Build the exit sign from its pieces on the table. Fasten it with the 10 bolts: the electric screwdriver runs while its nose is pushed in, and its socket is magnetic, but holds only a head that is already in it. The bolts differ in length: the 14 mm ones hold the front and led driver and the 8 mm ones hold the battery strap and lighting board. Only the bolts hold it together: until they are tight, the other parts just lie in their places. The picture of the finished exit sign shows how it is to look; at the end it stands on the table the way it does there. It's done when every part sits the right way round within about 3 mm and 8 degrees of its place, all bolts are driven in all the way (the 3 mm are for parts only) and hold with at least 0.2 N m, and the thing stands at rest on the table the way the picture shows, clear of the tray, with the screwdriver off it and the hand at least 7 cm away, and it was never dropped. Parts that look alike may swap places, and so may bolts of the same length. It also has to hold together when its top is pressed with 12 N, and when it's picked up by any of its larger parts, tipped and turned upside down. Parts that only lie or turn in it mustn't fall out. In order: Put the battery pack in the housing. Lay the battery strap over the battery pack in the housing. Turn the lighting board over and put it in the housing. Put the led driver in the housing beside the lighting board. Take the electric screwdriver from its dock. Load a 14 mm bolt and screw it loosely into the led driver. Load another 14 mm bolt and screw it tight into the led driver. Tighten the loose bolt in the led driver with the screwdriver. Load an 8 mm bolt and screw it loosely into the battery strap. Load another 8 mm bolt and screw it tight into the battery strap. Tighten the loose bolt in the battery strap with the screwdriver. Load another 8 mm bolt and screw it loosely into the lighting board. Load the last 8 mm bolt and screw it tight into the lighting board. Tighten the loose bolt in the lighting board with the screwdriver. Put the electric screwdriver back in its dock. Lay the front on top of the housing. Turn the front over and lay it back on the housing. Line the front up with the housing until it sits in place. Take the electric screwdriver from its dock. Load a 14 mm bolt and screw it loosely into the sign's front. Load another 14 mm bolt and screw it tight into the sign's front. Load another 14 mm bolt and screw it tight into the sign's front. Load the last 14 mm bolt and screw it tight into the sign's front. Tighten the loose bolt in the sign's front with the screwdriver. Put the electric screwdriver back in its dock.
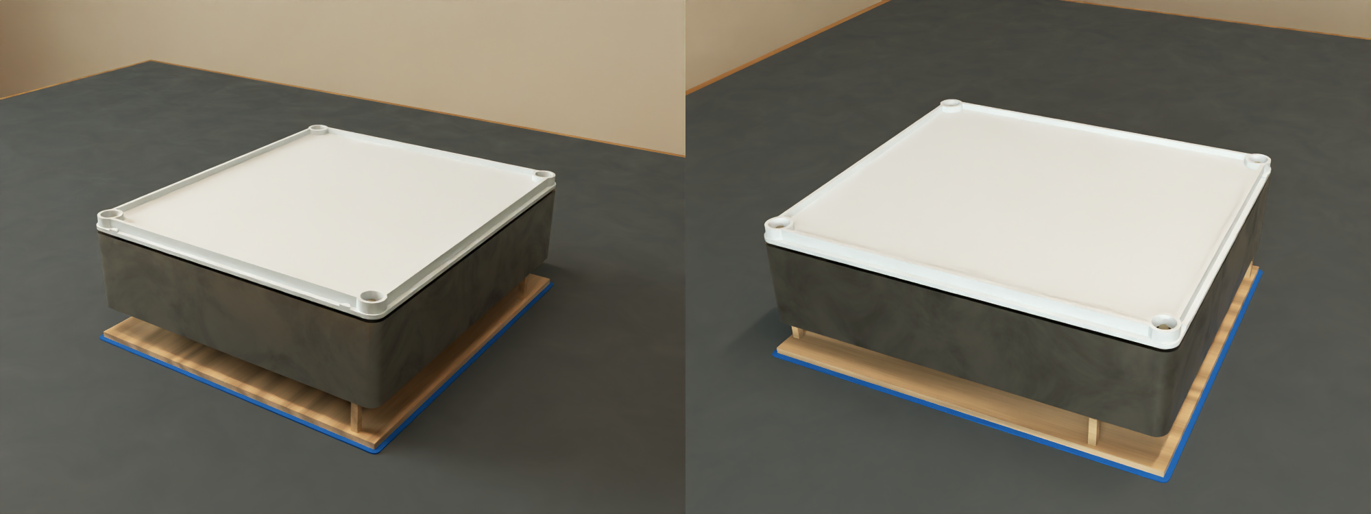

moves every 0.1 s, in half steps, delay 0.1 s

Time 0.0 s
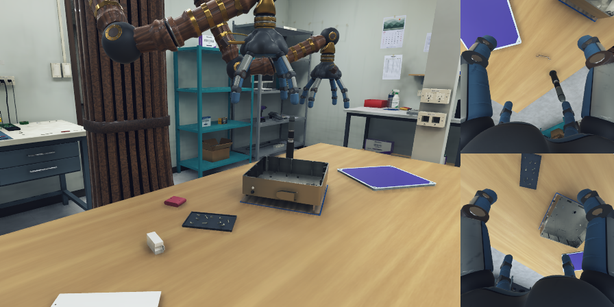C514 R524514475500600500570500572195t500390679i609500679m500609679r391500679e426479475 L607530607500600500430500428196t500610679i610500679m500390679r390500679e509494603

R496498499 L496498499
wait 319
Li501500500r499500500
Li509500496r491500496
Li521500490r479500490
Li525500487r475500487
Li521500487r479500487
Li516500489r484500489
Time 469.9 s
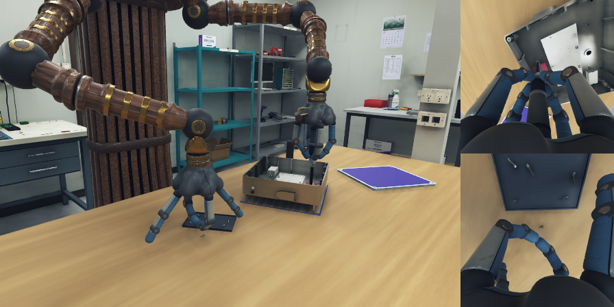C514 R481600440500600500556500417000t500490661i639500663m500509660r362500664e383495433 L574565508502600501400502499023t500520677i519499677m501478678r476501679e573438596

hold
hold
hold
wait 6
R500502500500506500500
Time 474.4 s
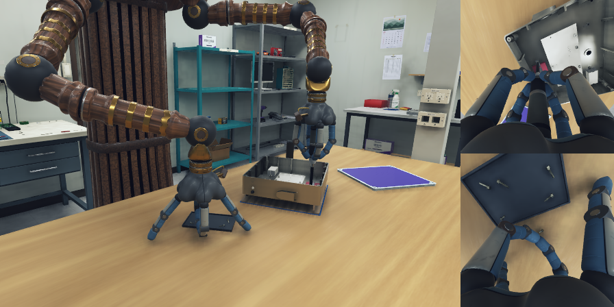C514 R483605442500600500523500403000t500493662i631500669m500507662r369500669e383502439 L574565508502600501400502499023t500520677i519499677m501478678r476501679e573438596

hold
R500500502
R500502502
R498506502
R498508502
R498506502
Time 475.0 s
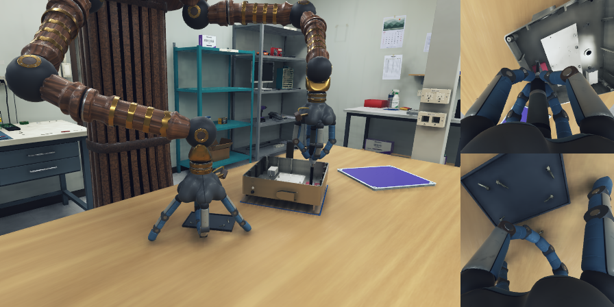C514 R483606442500600500523500403000t500493662i631500669m500507662r369500669e384503439 L574565508502600501400502499023t500520677i519499677m501478678r476501679e573438596

R498504500 Lr536500475
R498504500t500499500i507500495m500500499r497500498
Rt500496501i515500488m500504501r490500493
Rt500494501i512501491m500506501r490500492
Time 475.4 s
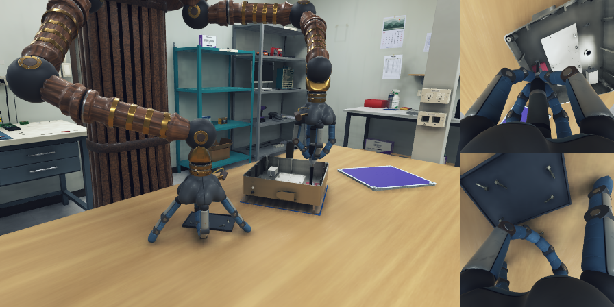C514 R483607442500600500523500403000t500493662i632499669m500507662r368500669e384503439 L574565508502600501400502499023t500520677i519499677m501478678r476501679e573438596

Ri505500496r491500492
Ri504500497r495500495
Rr495500496
hold
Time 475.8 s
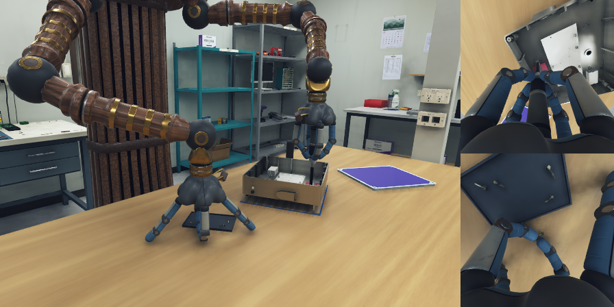C514 R483607442500600500523500403005t500487663i644500660m500512663r361500664e384504439 L574565508502600501400502499023t500520677i519499677m501478678r476501679e573438596

Rr495500496
Rr496500496
hold
Rr497500497
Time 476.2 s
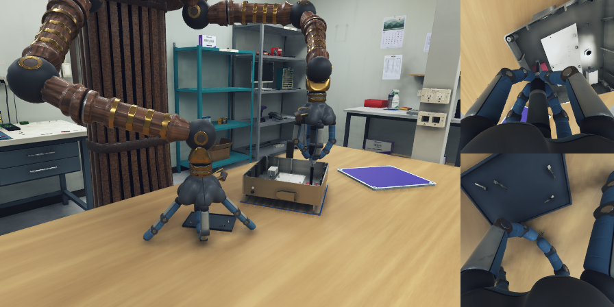C514 R483607442500600500523500403006t500487663i645500659m500513663r357500660e384504439 L574565508502600501400502499023t500520677i519499677m501478678r476501679e573438596

R498494502r497500497e507494495
R496488499
R494480497
R493472495r497500497
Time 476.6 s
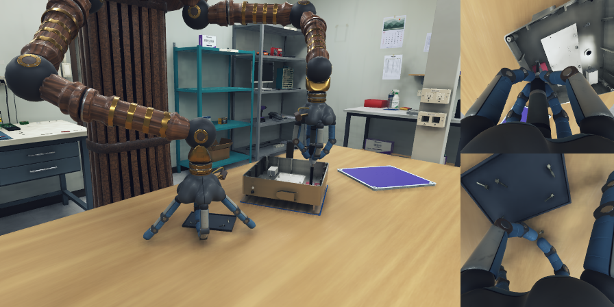C514 R483606442500600500523500403006t500487663i645500659m500513663r359500662e384502438 L574565508502600501400502499023t500520677i519499677m501478678r476501679e573438596

R491472495
R491478495r497500497
R492486497r497500497
Rr497500497
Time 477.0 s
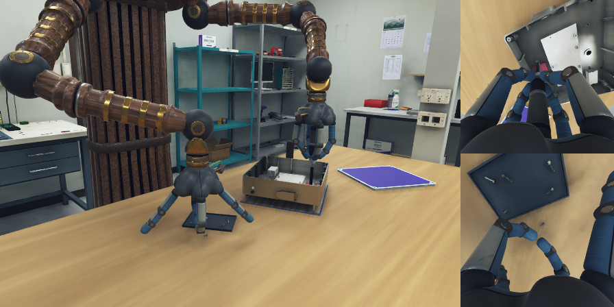C514 R481601440500600500523500403006t500487663i645500659m500513663r360500663e381501437 L574565508502600501400502499023t500520677i519499677m501478678r476501679e573438596

Rr497500497
Rr497500497
hold
Rr495500496
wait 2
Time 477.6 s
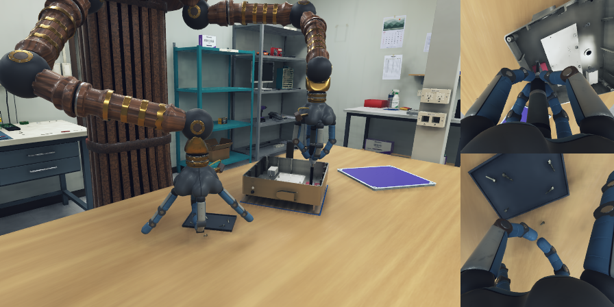C514 R481601440500600500523500403006t500487663i645500659m500513663r363500665e381500437 L574565508502600501400502499023t500520677i519499677m501478678r476501679e573438596

Rr495500496
Rr495500496
hold
hold
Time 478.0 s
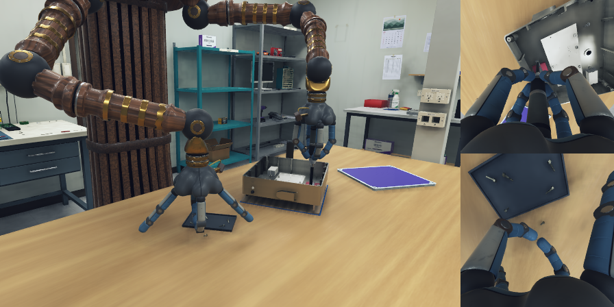C514 R481601440500600500523500403006t500487663i645500659m500513663r356500659e381500437 L574565508502600501400502499023t500520677i519499677m501478678r476501679e573438596

Rr498500498
R502498502500502500500
R505498507500506500500
R507498509500508500500
R507500511500508500500
R505500509500508500500
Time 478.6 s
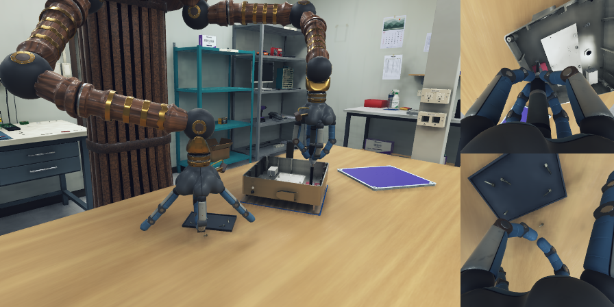C514 R482600441500600500519500402006t500487663i645500659m500513663r356500659e382501437 L574565508502600501400502499023t500520677i519499677m501478678r476501679e573438596

hold
hold
hold
hold
hold
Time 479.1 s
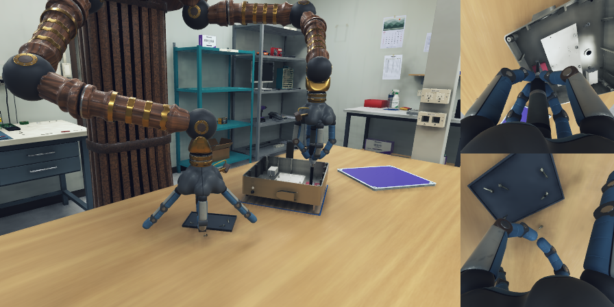C514 R483601442499600500516501401006t500487663i645500659m500513663r356500659e382502438 L574565508502600501400502499023t500520677i519499677m501478678r476501679e573438596

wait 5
R498500502
R500504502e508496499
R502512502
R504518501498498500500
R506524501
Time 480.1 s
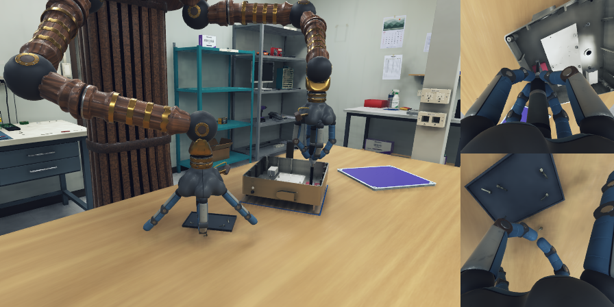C514 R484603442499600500516500401006t500487663i645500659m500513663r356500659e383502438 L574565508502600501400502499023t500520677i519499677m501478678r476501679e573438596

R506522501
R504518503
R500512502500500498500
R500506502
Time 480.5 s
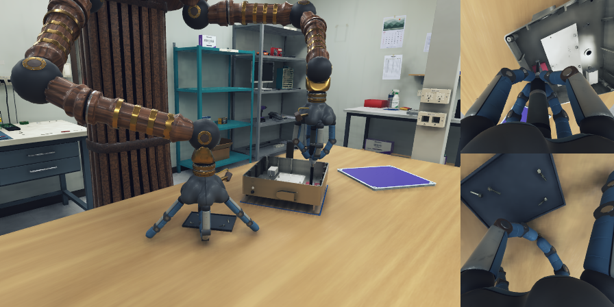C514 R485608442499600500517500401006t500487663i645500659m500513663r356500659e386504440 L574565508502600501400502499023t500520677i519499677m501478678r476501679e573438596

R498502502
R498502502
hold
hold
Rt500499501
Rm500500501
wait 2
Rt500502501m500498501r498500498
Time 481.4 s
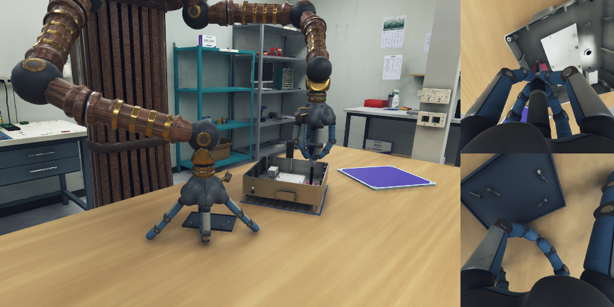C514 R485608442500600500517500401005t500488663i645500659m500512663r356500659e385505440 L574565508502600501400502499023t500520677i519499677m501478678r476501679e573438596

Rt500505500m500495500
hold
Rt500500499m500499500
Rt500502499i499500501m500497498r499500499
R498498502i497500503r502500502
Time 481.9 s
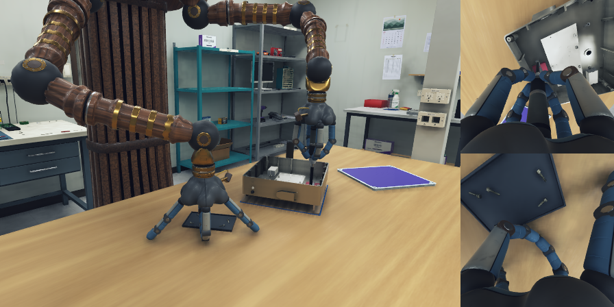C514 R485608442500600500517500401000t500492662i645500659m500508662r357500660e385505440 L574565508502600501400502499023t500520677i519499677m501478678r476501679e573438596

R498494502i495500504r503500503
R498488502i495500504r503500503
R498484502i496500503r503500502
R500484502i495500504m500497498
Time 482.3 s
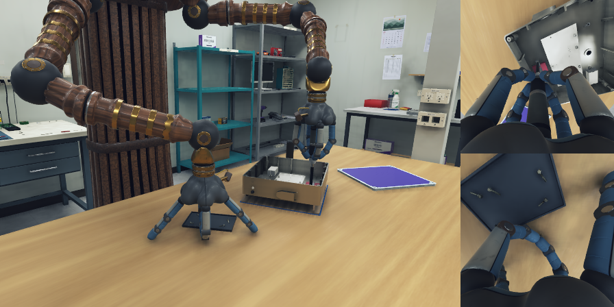C514 R485607442500600500517500401000t500493662i640500663m500508662r360500663e385504440 L574565508502600501400502499023t500520677i519499677m501478678r476501679e573438596

R500488500i495500504r501500500e509490493
Ri496500503 Li468501477
R498496500i498500501
hold
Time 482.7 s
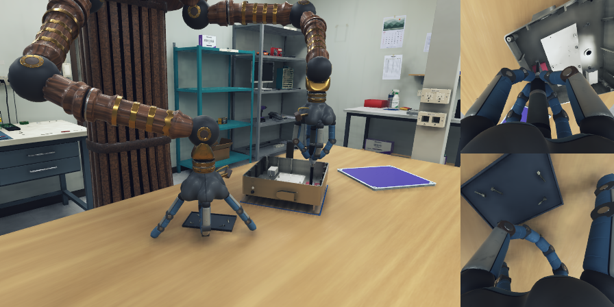C514 R485605442500600500517500401000t500493662i635500667m500507662r368500669e385503439 L574565508502600501400502499023t500521677i519500677m501478678r476501679e573438596

Ri499500501
Ri497500502
Ri497500502
Ri500500499
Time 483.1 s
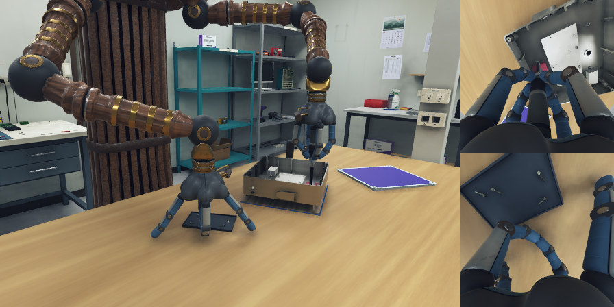C514 R485605442500600500517500401000t500493662i632500669m500507662r368500669e385503439 L574565508502600501400502499023t500521677i519500677m501478677r476501679e573438596

Ri499500500
hold
hold
Li468500476
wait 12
R498494500
R498480502
R497464504
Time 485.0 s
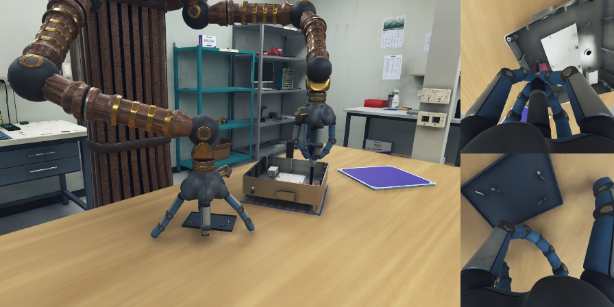C514 R485604442500600500517500401000t500493662i631500669m500507662r368500669e385503439 L574565508502600501400502499023t500521677i519500677m501478678r476501679e573438596

R499444508500498498500 L498488502
R502428512503496494500e488476482 L497476504
R503428521506492489500 L497456504
R502438529509488481500 L498438502498500502500
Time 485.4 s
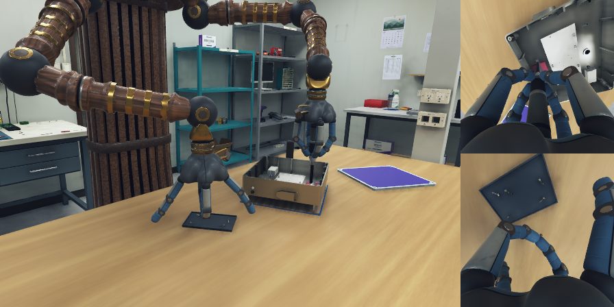C514 R486591444504600501519500402000t500493662i631500669m500507662r368500669e382499436 L573562509502600501400502498023t500521677i519500677m501478678r476501679e573437597

R501452538514484474500 L483430504496502503500e501462520
R503464541514480470500e442510513 L462432511491506507500
R502470543514480470500 L442440513487510510500
R504472543514480470500 L425450514480514515500
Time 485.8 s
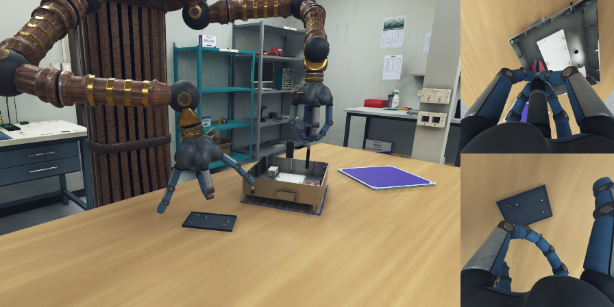C514 R487581453522597512532504405000t500493662i631500669m500507662r368500669e369500436 L568547509499600496400499502023t500520677i519500677m501478677r476501679e574428603

R506474545514480468500 L413464517478516517500
R508472545516480468500 L409468518475516519500e503518571
R506472547516480470500e460520525 L405470518475516521500
R506472545514482468500 L407468518475516519500r537499474e497532570
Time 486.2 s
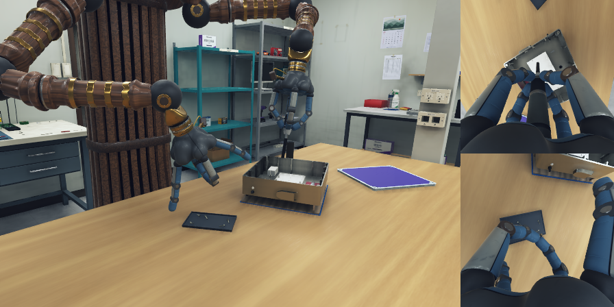C514 R489574463541587527548505412000t500493662i630500669m500507662r368500669e357503442 L549539512485597479402488515023t500520677i519500677m501478677r476501679e574428619

R504474547514482468500 L407470520475516519500
R502470547514480468500 L411464519475516521500e493538566
R506472547516480470500 L416468511477516519500
R508472543516480470500 L419474499482514516500
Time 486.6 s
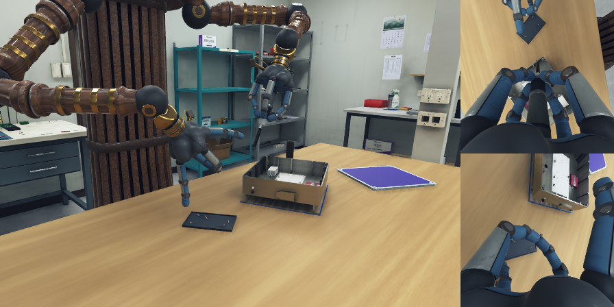C514 R491568474556572542561500420000t500493662i630500669m500507662r368500669e348509449 L528532515469588465407479529022t500520677i519500677m501478677r476501679e573434635

R509476541514480468500 L430484483487508510500
R509476538514480468500 L444486468493504505500e506516467
R507478539514480470500e508542533 L450488463
R507476539514482472500 L459488462500500502500
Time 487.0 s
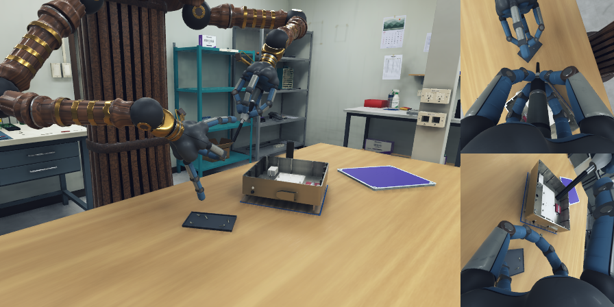C514 R494562484562552558571493430000t500493662i630500669m500507662r368500669e346516457 L514529511462583460410476536022t500520677i519500677m501478677r476501679e573440635

R504478533511486477500 L466490467
R501486526508490485500 L473496478m497533477
R500492514 L481494487
R499496506500498498500 L489496494
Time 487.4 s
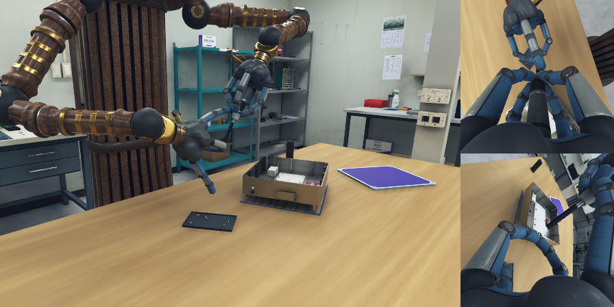C514 R495557490563538567576487436000t500493662i630500669m500507662r368500669e348522464 L507528504461583460410476536022t500520677i519499677m501478677r476501679e574440625

L494496497
hold
hold
hold
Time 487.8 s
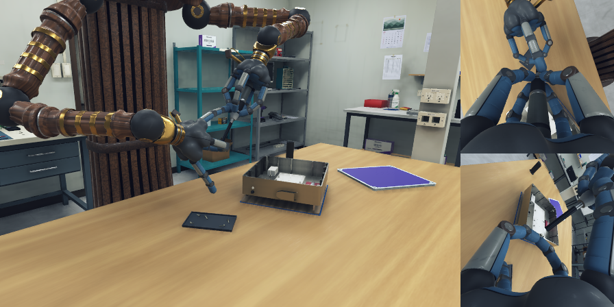C514 R495557490563537568576486437000t500493662i630500669m500507662r368500669e348523465 L507527503461583460410476536022t500520677i519499677m501478677r476500679e574440623

hold
Lt500478486
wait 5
L498500500
L498504500498500500500
L498506498
L498508498r537500474
L496510497
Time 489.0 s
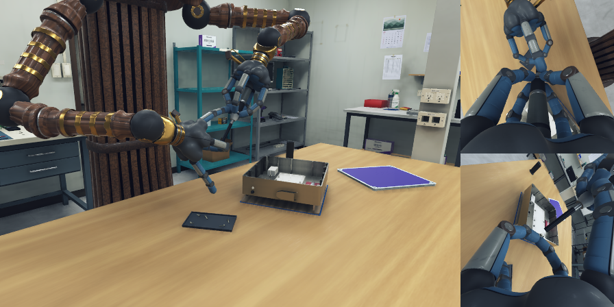C514 R495557490563537568576486437000t500493662i629500670m500507662r368500669e348523465 L507528503461583459410476537022t500520677i519499677m501478677r476500679e574441624

L494510497e500504488
Re505498495 L494508497
L494506497
L494506497
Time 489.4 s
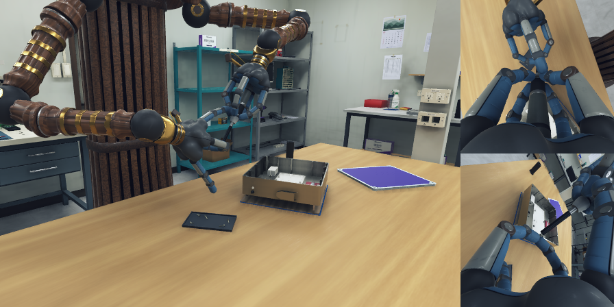C514 R495557490563537568576486437000t500493662i629500670m500507662r368500669e348523465 L506531502461582459410476537022t500520677i519499677m501478677r476501679e574443622

L494504497e499500490
Re505496493 L494508499
L496508499e501504490
L494508497
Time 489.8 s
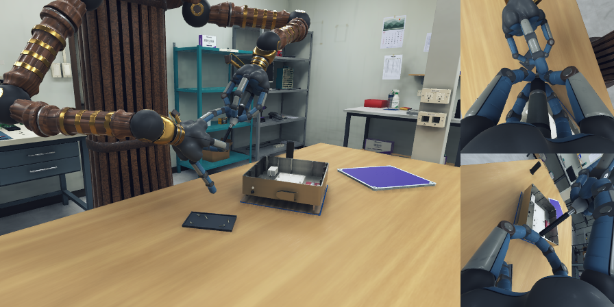C514 R494558490563537568576486437000t500492662i629500670m500507662r368500669e348522465 L506532501461582459410476537022t500520677i519499677m501478677r476501679e574444622

L495506495
L492510497
hold
L496502501
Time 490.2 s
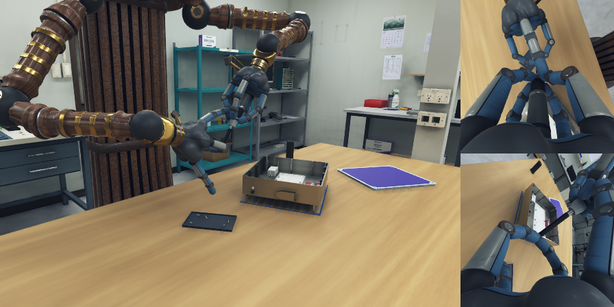C514 R494558489563537568576486437000t500492662i629500670m499507662r368500669e348523465 L506533501461582459410476537022t500520677i519500677m501478677r476501679e574445621

L499494504
L501488506
L503484508
L505480511
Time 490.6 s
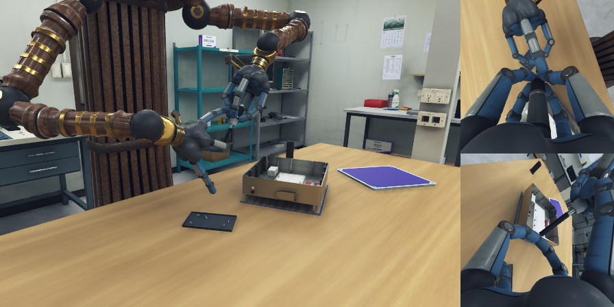C514 R495557490563537568576486437000t500492662i631500669m500507662r368500669e348523464 L506532502461582459410476537022t500520677i519499677m501478677r476501679e574444622

L505482511e501484508
Re504498499 L503486508
hold
hold
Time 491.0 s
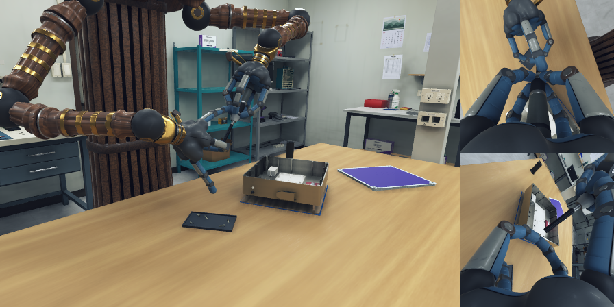C514 R495557490563538568576486437000t500492662i631500668m500507662r368500669e348523464 L507529503461583459410476537022t500520677i519499677m501478677r476501679e574440624

L498500502
Rm501497498 Lr537499474
hold
hold
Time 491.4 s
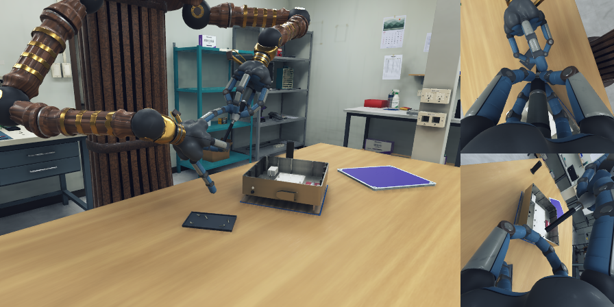C514 R495557490563538568576486437000t500492662i631500669m500507662r368500669e348523464 L508528503461583459410476537022t500520677i519499677m501478677r476501679e574440624

hold
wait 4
L496500499i468499477
L494502497
L492508497
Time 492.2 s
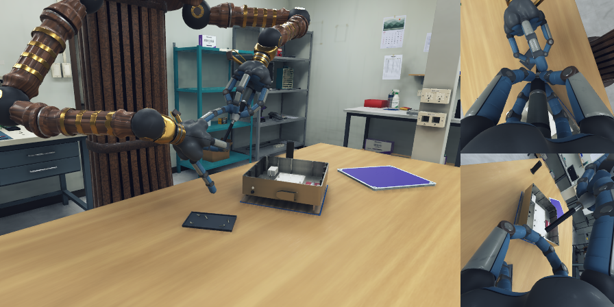C514 R495557490563538568576486437000t500492662i631500669m500507662r368500669e348523464 L507529503461583459410476537022t500520677i519499677m501478677r476501679e574440624

L490512497
L490510497
Rm500497498 L492508497
R499498504 L494506499
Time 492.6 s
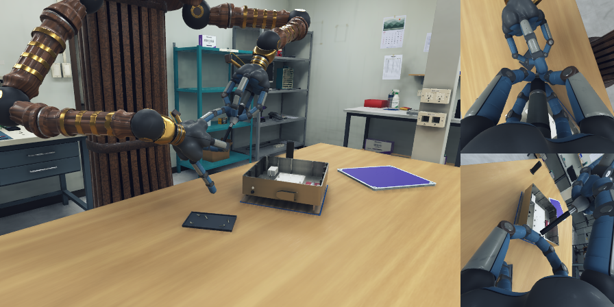C514 R495557490563537568576486437000t500492662i630500669m500507662r368500669e348523464 L506531502461582459410476537022t500520677i519499677m501478677r476501679e574442622

L494504499
hold
L496498501i468500477
L497496504498504498500
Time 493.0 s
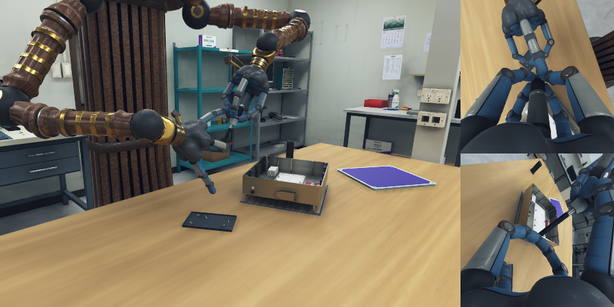C514 R495558490563537568576486437000t500492663i629500670m500507662r368500669e348523465 L506532502461582459410476537022t500520677i519499677m501478677r476500679e574443622

L497496504495510493500
L496498501491518491500
L498500502489522489500
L498502500491516491500
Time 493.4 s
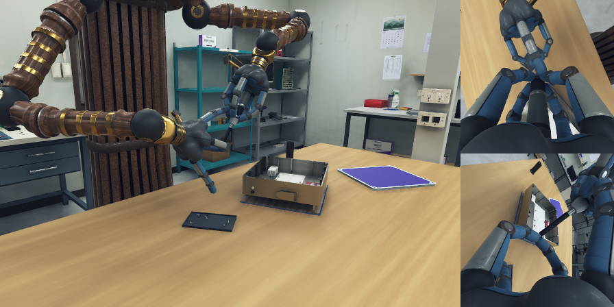C514 R495557490563537568576486437000t500492663i630500669m500507662r368500669e348523464 L506532502461582458412481545022t500520677i519499677m501478677r476501679e574443623

L498502500495510493500
L498500502497506496500
L498496502497506496500
Rm502496497 L498496502493514493500e501492492
